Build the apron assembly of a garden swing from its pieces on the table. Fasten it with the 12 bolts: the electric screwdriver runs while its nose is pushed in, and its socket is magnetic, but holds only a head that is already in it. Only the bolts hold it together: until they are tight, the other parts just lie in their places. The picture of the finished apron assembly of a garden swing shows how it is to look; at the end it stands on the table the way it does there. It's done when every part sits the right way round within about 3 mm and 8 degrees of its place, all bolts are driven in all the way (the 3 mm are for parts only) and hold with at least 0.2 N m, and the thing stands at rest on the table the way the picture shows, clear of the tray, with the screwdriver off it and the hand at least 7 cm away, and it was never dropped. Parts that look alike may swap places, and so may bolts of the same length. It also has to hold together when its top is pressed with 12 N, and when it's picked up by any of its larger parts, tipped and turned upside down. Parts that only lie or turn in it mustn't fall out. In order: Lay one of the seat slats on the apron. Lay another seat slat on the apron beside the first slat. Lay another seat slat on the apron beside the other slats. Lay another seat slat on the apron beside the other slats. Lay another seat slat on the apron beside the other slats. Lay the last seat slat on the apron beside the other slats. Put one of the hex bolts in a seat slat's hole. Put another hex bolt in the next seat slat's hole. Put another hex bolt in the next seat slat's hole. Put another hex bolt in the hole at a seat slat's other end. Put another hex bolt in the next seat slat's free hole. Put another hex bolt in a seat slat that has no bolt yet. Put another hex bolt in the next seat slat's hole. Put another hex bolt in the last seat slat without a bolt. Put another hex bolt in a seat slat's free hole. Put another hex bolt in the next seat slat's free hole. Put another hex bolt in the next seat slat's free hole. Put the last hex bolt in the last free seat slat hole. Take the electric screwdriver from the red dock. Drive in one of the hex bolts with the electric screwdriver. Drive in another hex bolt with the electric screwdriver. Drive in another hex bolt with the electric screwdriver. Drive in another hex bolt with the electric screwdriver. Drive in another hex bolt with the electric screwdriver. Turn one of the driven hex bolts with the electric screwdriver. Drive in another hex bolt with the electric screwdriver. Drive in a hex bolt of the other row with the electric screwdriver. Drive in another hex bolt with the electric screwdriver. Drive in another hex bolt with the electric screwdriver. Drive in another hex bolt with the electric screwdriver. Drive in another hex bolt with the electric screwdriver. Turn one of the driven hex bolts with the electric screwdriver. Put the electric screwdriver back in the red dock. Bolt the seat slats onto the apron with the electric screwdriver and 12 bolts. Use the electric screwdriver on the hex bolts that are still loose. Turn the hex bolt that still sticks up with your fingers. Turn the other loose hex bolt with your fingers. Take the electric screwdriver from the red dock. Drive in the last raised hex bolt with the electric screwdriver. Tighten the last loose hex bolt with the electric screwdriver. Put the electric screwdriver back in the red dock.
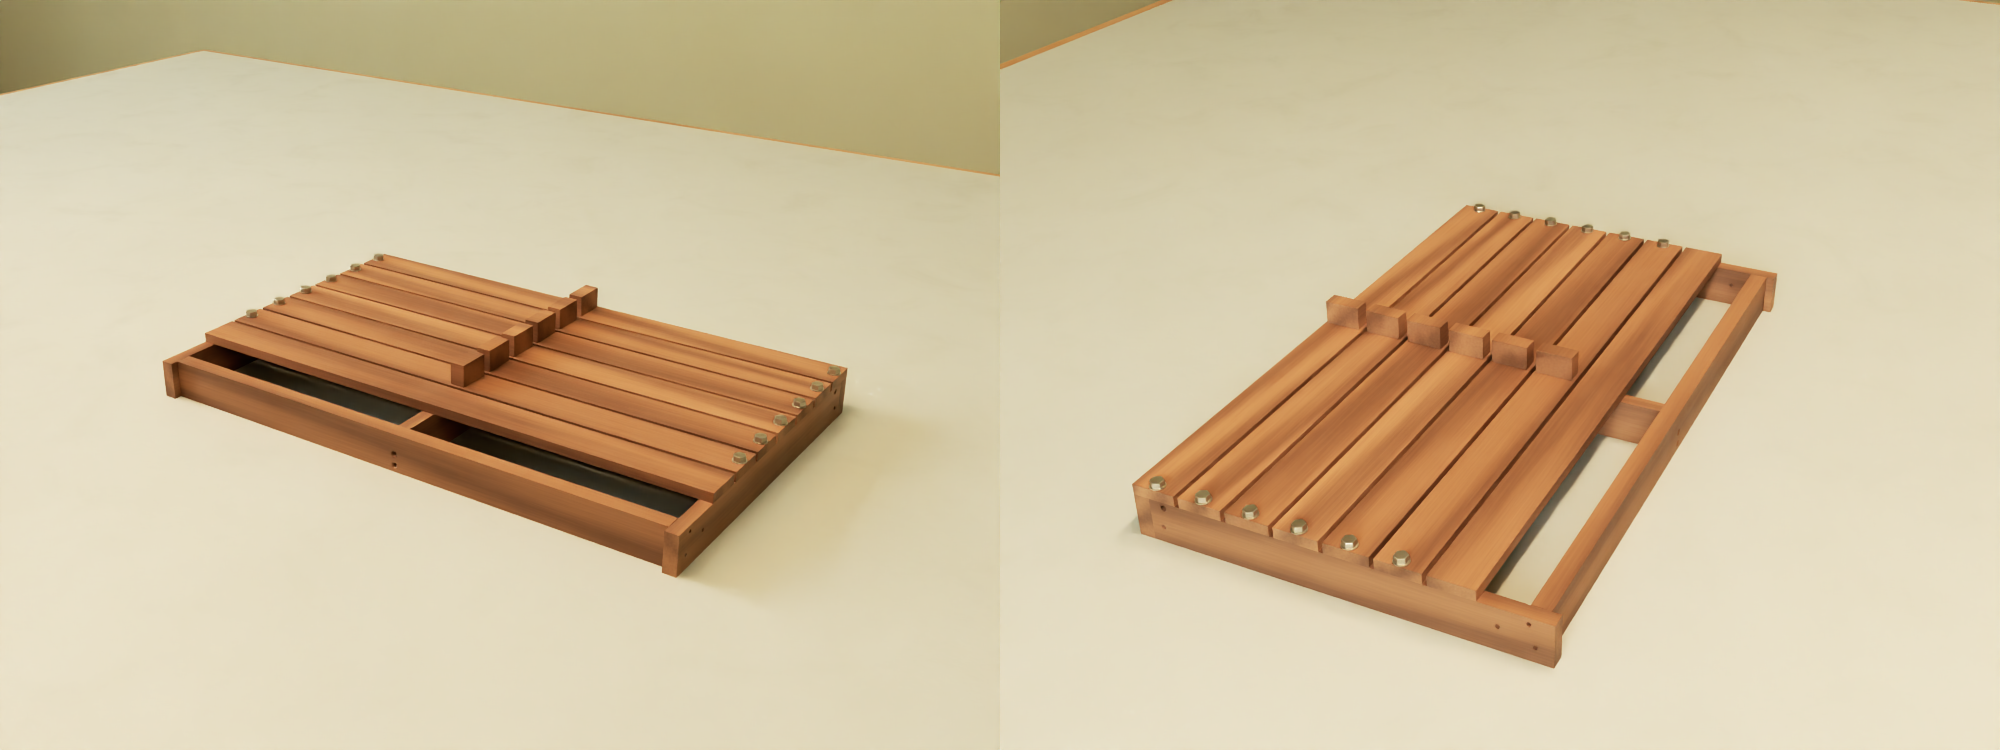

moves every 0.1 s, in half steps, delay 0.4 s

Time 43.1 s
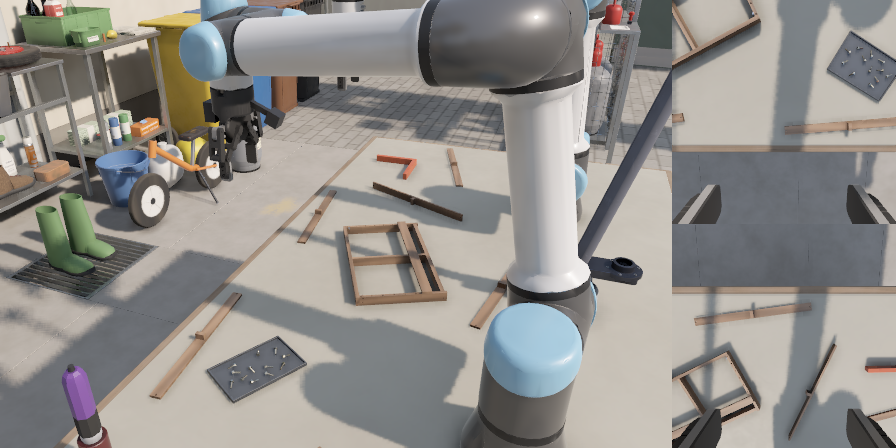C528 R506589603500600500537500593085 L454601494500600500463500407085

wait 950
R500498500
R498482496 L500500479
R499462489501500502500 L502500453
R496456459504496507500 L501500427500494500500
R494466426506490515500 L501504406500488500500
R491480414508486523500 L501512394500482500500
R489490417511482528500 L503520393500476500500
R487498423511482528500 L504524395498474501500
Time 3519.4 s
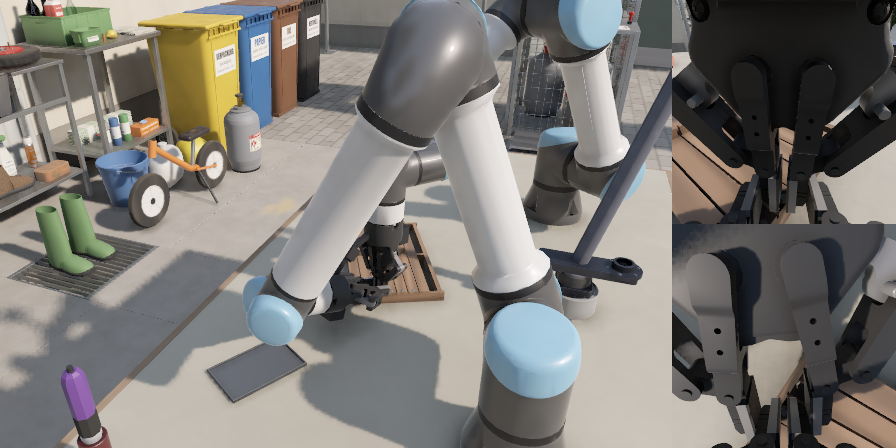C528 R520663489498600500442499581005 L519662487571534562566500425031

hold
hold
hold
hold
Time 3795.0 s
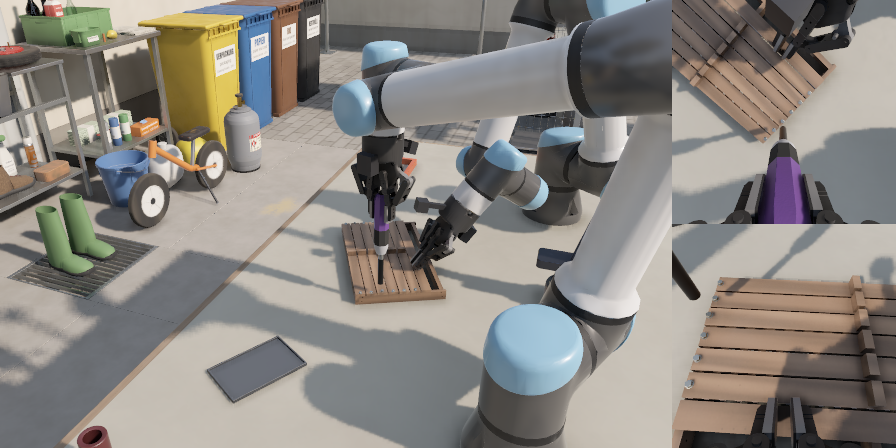C528 R542662512441580492485500599010 L520621488501600498575498434027

L503510505
L502508504
hold
L500502500
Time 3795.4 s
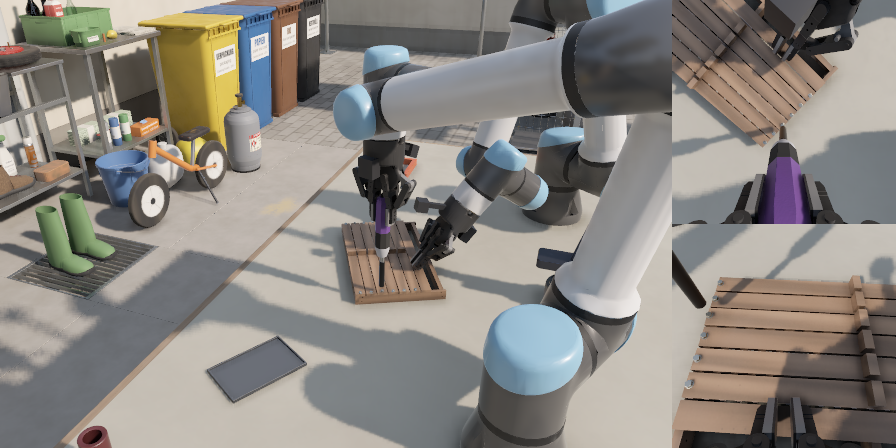C528 R542662512441580492485500599010 L521623489501600498575498434027

hold
hold
hold
hold
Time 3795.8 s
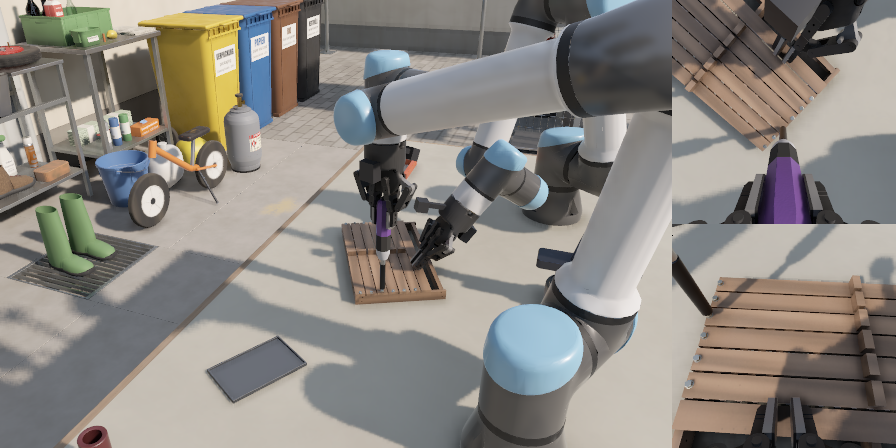C528 R542662512441580492485500599010 L521625490501600498575499434027

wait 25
L500500500
L500502500
L500506500
L500506500
L500504500
hold
hold
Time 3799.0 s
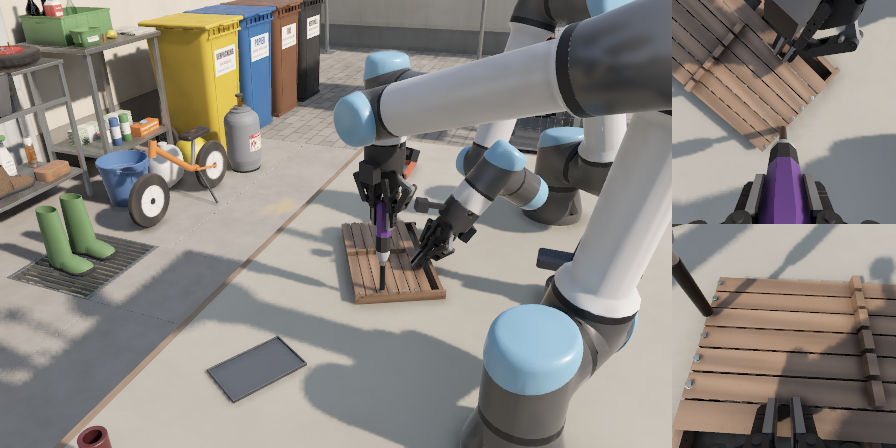C528 R542662512441580492485500599010 L521626489501600498575498434027

hold
hold
hold
L500500500
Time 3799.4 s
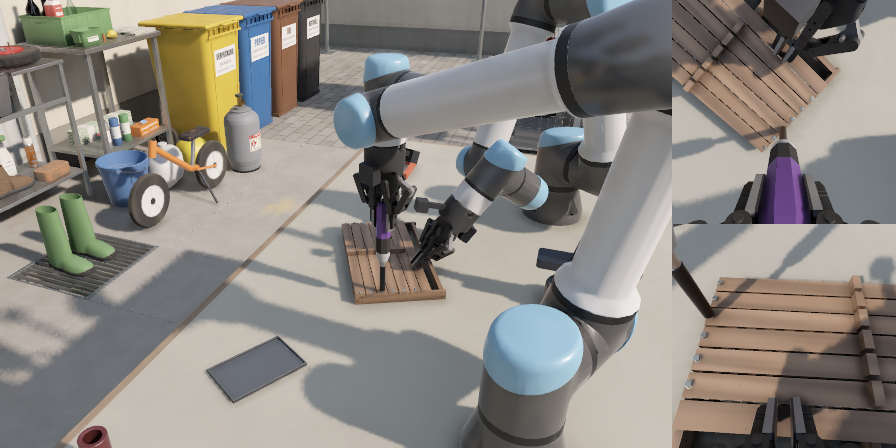C528 R542662512441580492485500599010 L521626489501600498575498434027

L500502500
hold
hold
hold
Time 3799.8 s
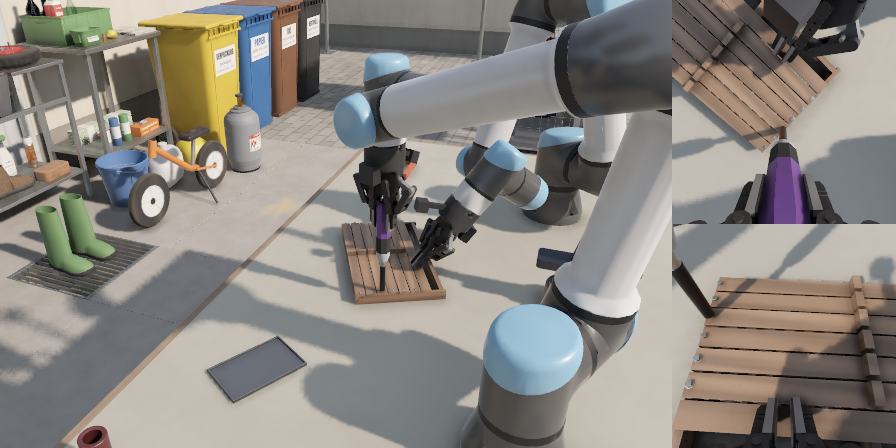C528 R542662512441580492485500599010 L521626489501600498575498434027

hold
hold
hold
hold
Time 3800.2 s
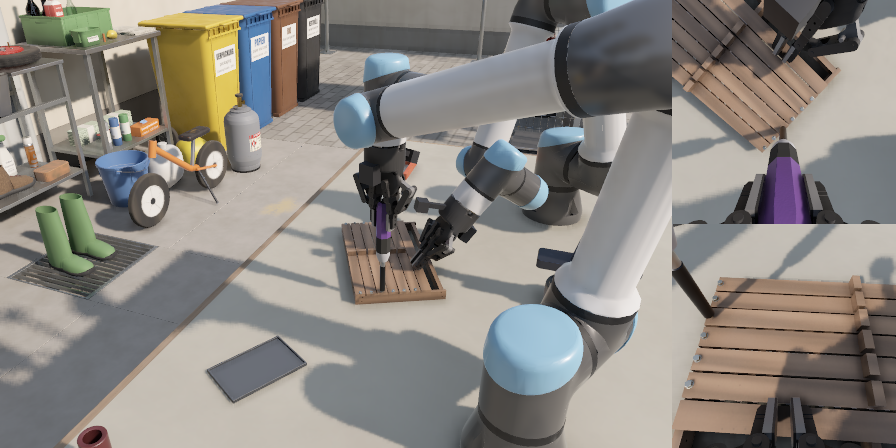C528 R542662512441580492485500599010 L521626489501600498575498434027

hold
hold
hold
hold
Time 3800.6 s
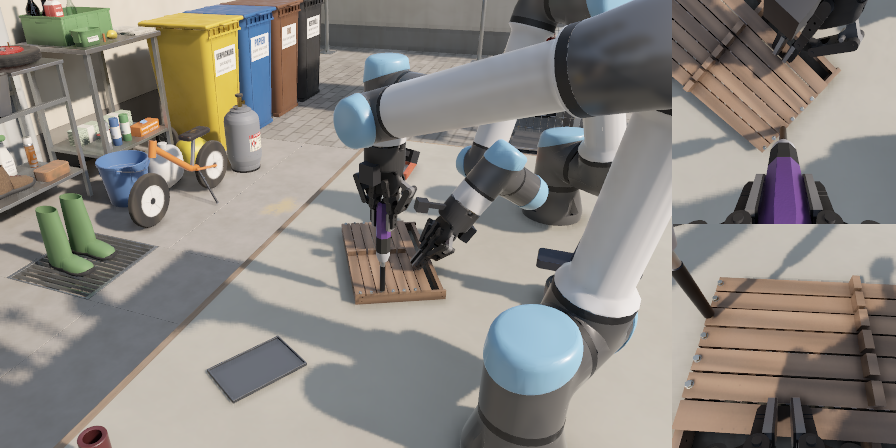C528 R542662512441580492485500599010 L521626489501600498575498434027

hold
hold
hold
hold
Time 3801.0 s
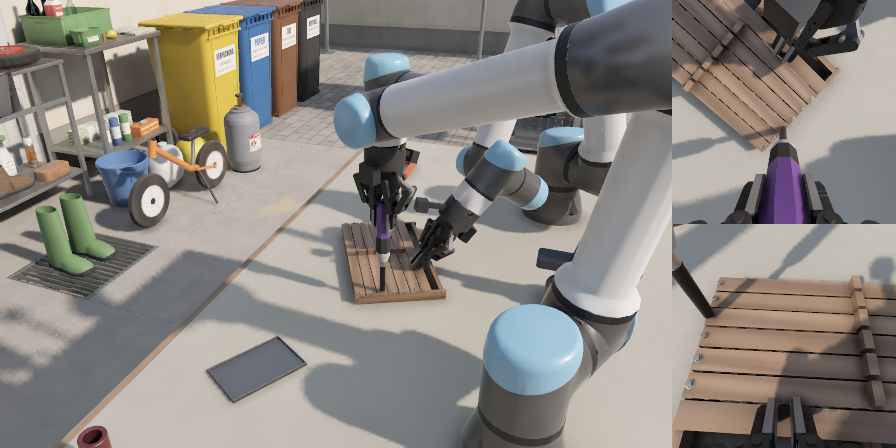C528 R542662512441580492485500599010 L521626489501600498575498434027

hold
hold
hold
hold
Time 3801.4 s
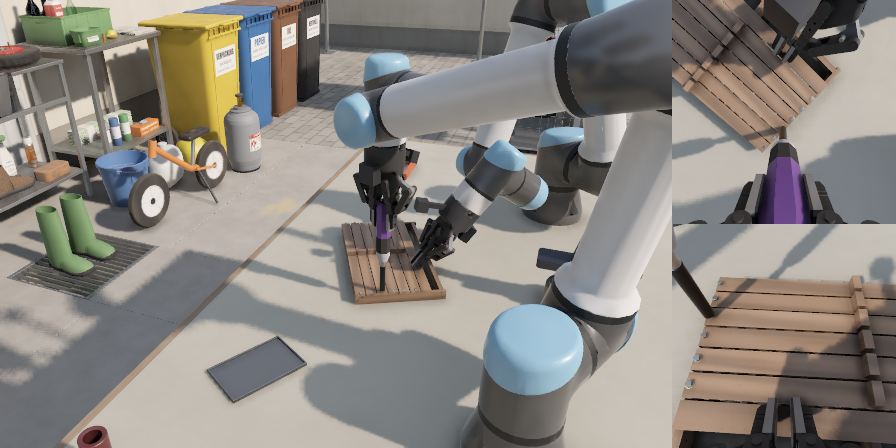C528 R542662512441580492485500599010 L521626489501600498575498434027

hold
hold
hold
hold
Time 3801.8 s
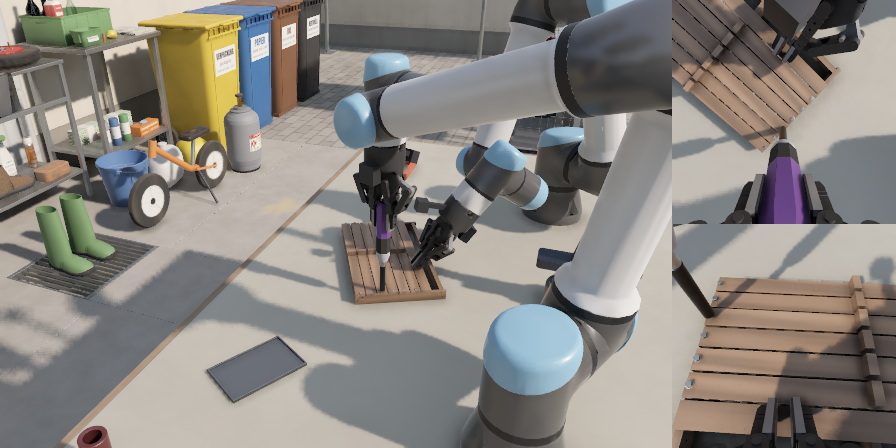C528 R542662512441580492485500599010 L521626489501600498575498434027

hold
hold
hold
hold
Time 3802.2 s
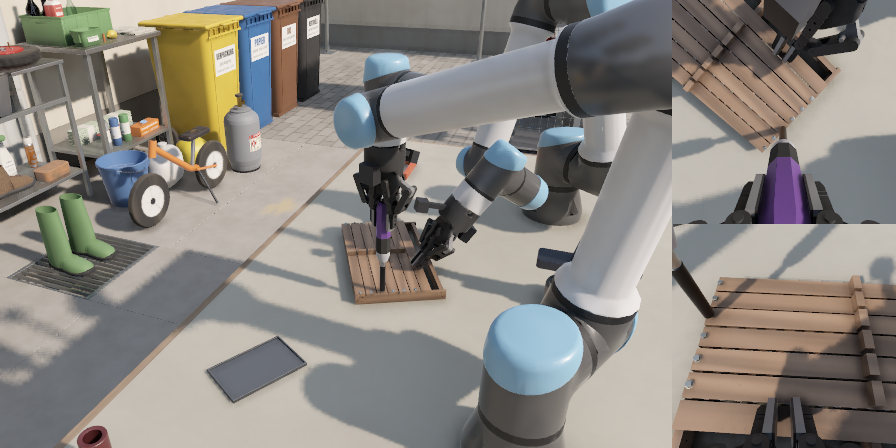C528 R542662512441580492485500599010 L521626489501600498575498434027

hold
hold
hold
hold
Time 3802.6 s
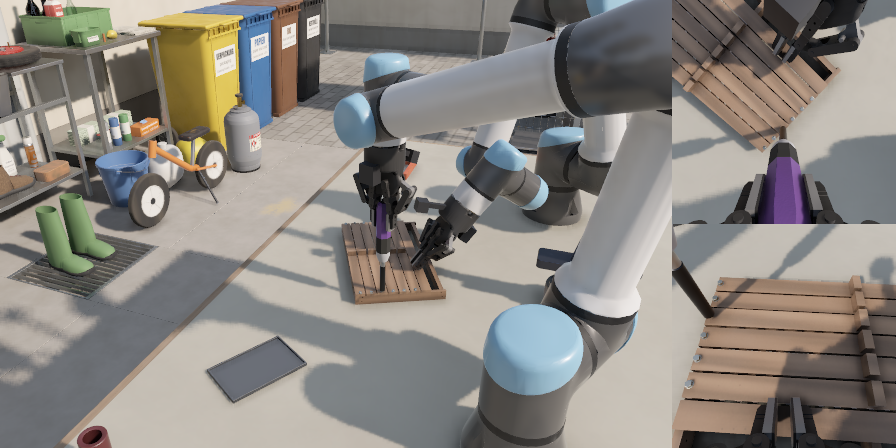C528 R542662512441580492485500599010 L521626489501600498575498434027

hold
hold
hold
hold
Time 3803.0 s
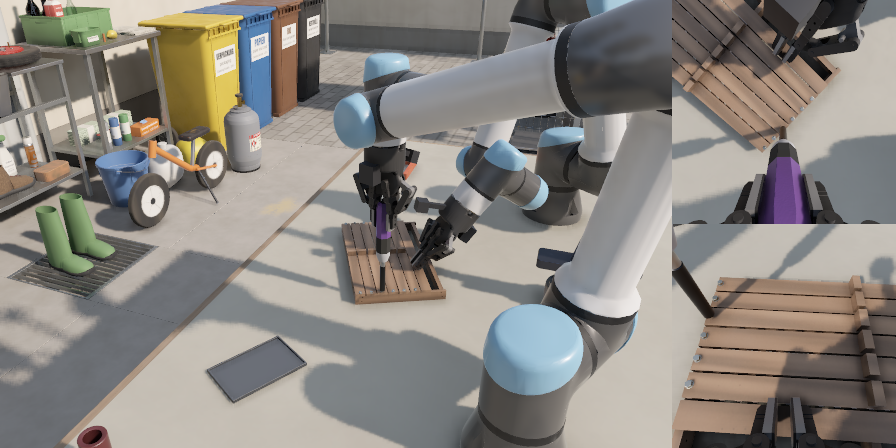C528 R542662512441580492485500599010 L521626489501600498575498434027

hold
hold
hold
hold
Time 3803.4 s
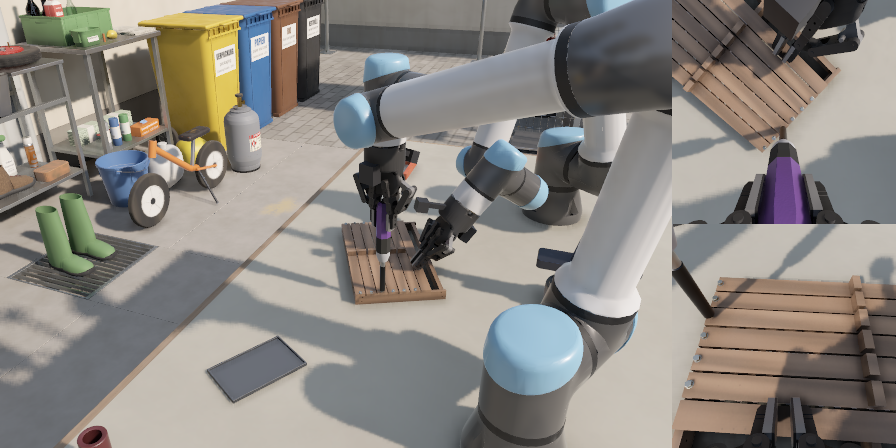C528 R542662512441580492485500599010 L521626489501600498575498434027

hold
hold
hold
hold
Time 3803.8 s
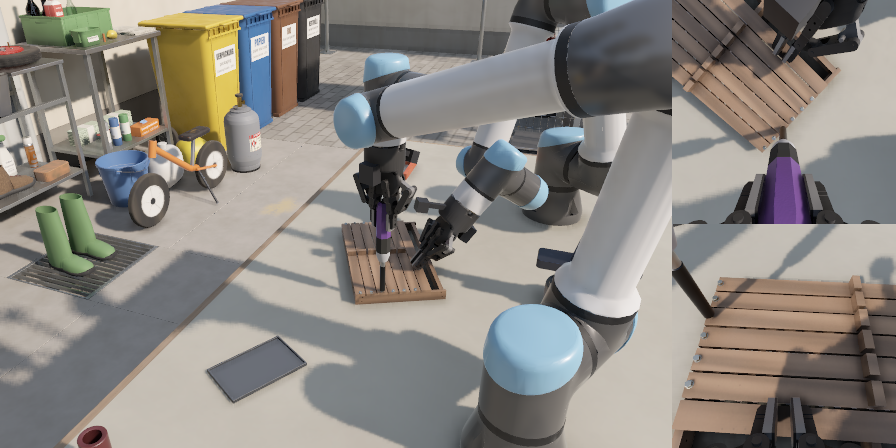C528 R542662512441580492485500599010 L521626489501600498575498434027

hold
hold
hold
hold
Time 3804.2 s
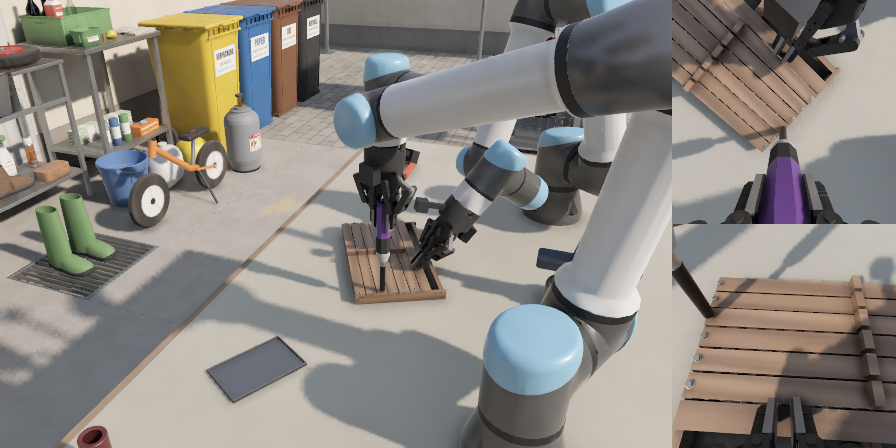C528 R542662512441580492485500599010 L521626489501600498575498434027

hold
hold
hold
hold
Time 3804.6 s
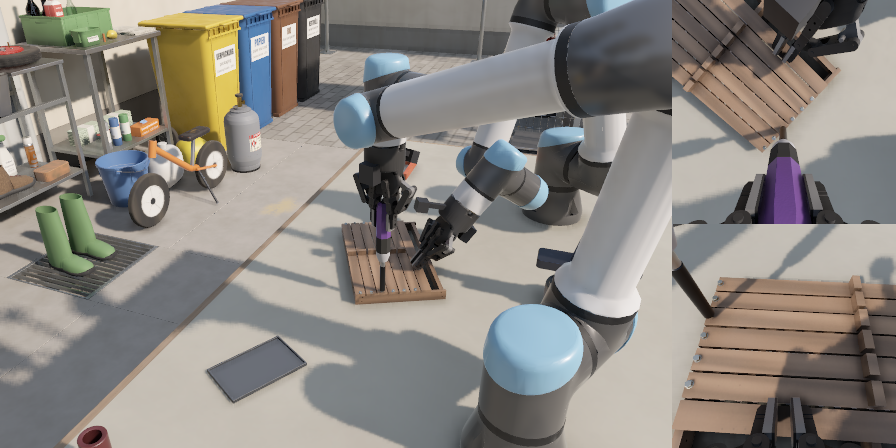C528 R542662512441580492485500599010 L521626489501600498575498434027

hold
hold
hold
hold
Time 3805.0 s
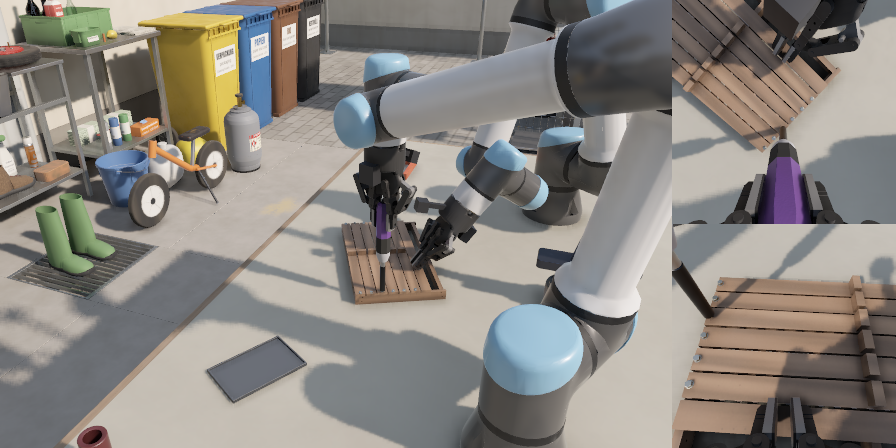C528 R542662512441580492485500599010 L521626489501600498575498434027

L500498500
hold
hold
hold
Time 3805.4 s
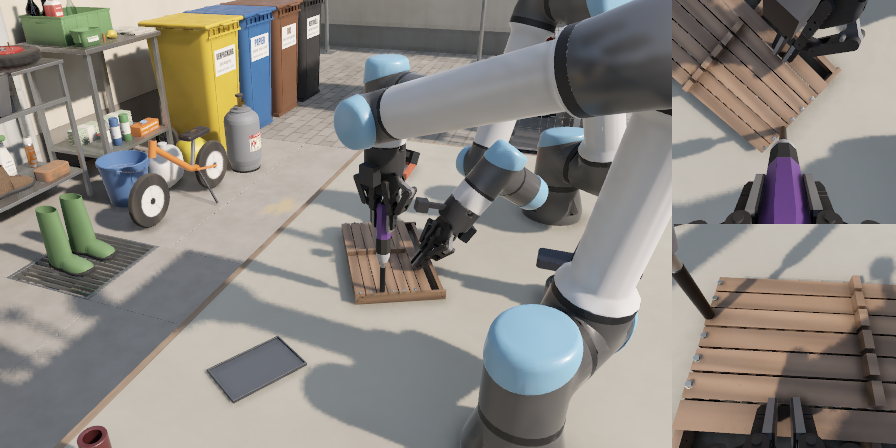C528 R542662512441580492485500599010 L521626489501600498575498434027

hold
hold
hold
hold
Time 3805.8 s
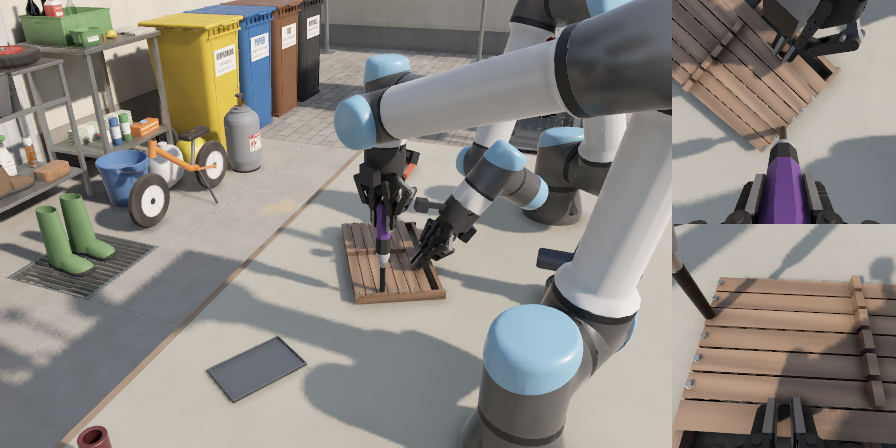C528 R542662512441580492485500599010 L521626489501600498575499434027

hold
hold
hold
hold
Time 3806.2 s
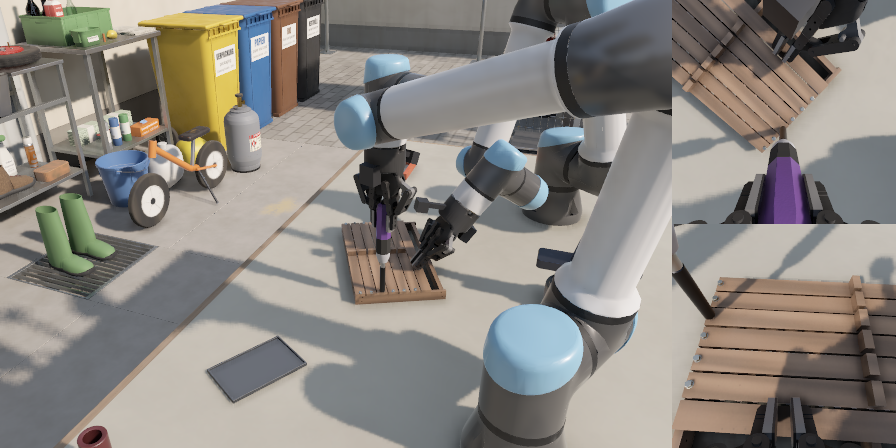C528 R542662512441580492485500599010 L521626489501600498575499434027

hold
L500504500
L500508500
L500514500
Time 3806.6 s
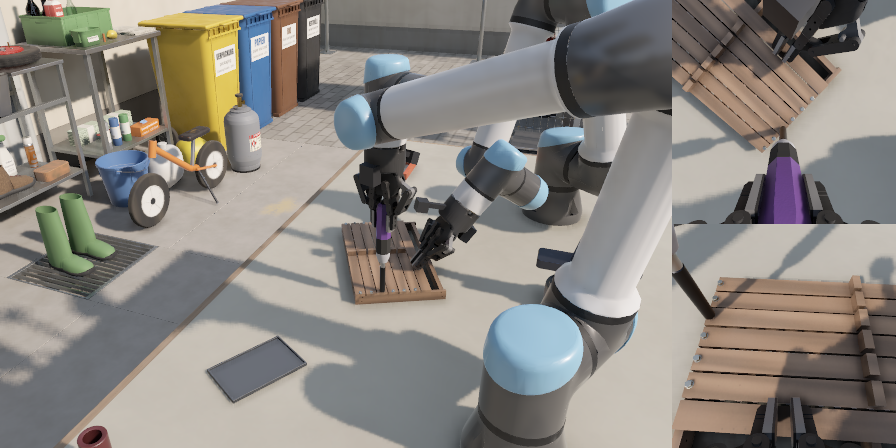C528 R542662512441580492485500599010 L521626489501600498575499434027

hold
hold
L502510499
L502512499
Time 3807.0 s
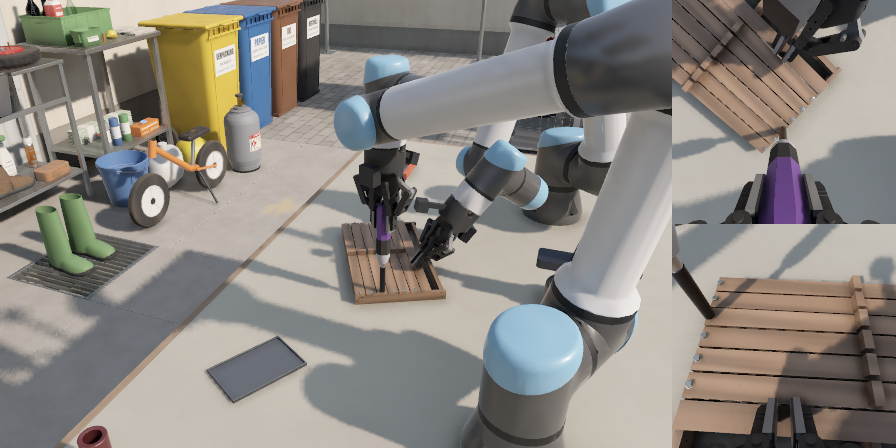C528 R542662512441580492485500599010 L521627490501600498575498434027

hold
L500512500
hold
hold
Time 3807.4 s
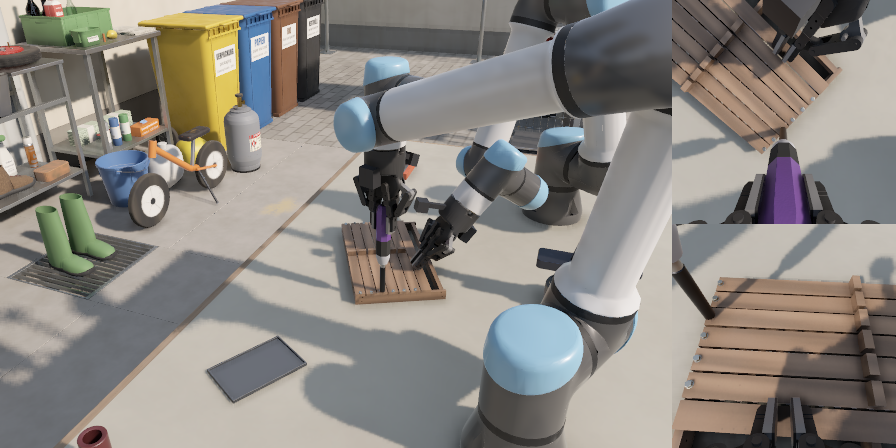C528 R542662512441580492485500599010 L521627490500600498575499434027

hold
L501512497
hold
L500514500
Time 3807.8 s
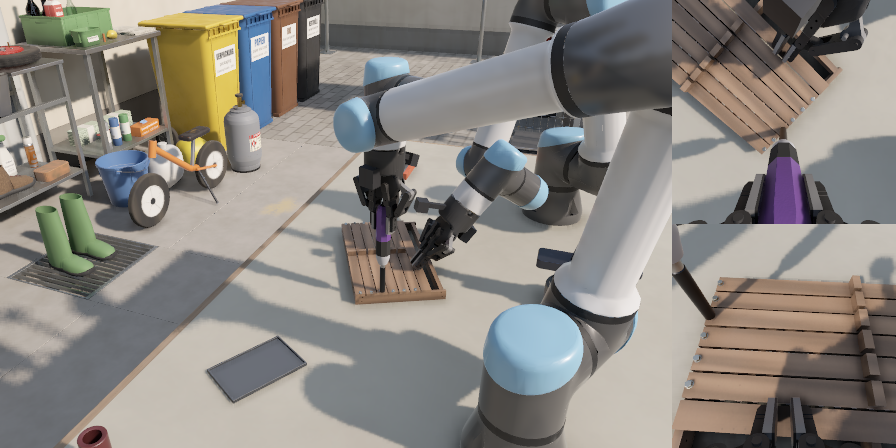C528 R542662512441580492485500599010 L521628490501600498575498434027

hold
hold
R500518500 L501512497
hold
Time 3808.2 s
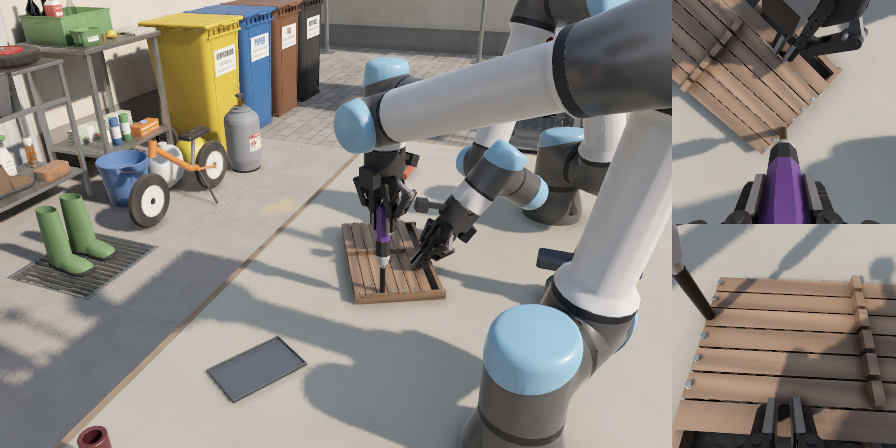C528 R542662512441580492485500599010 L521628490501600498575498434027

hold
hold
R500516500
hold
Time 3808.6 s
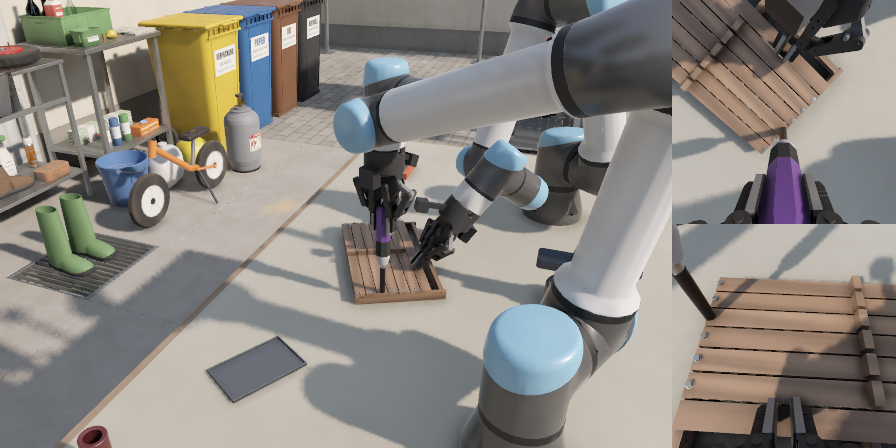C528 R542662512441580492485500599010 L521628489501600498575498434027

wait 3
L500514500
hold
hold
L502512499
hold
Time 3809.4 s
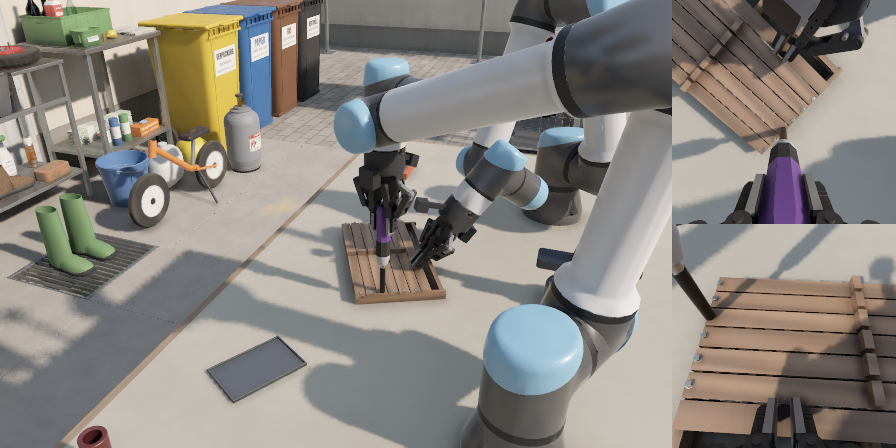C528 R542662512441580492485500599010 L521628490501600498575498434027

hold
hold
hold
hold
hold
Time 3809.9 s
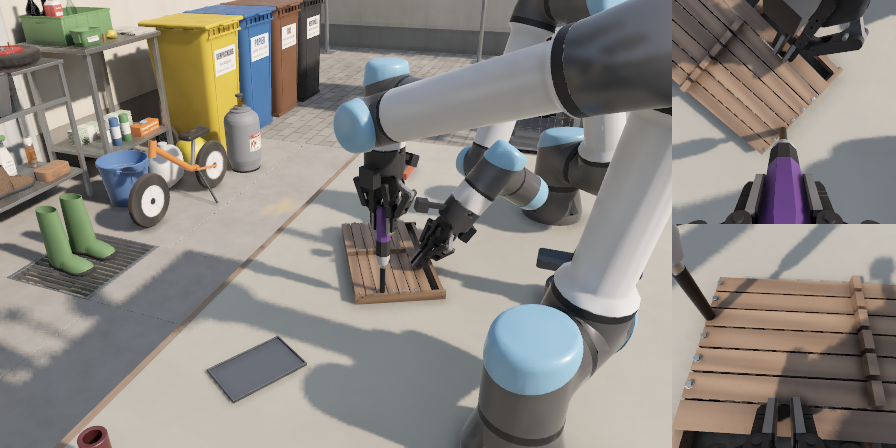C528 R542662512441580492485500599010 L521628490501600498575498434027

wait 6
L501510497
L501498497
L500488500
L500482500
L500474500
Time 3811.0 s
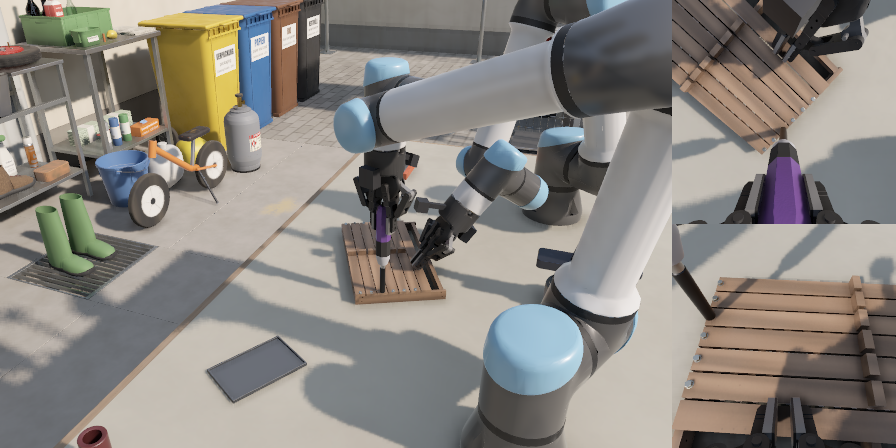C528 R542662512441580492485500599010 L521628490501600498575498434027

L500470500
L499476498
L498482496
L497488495
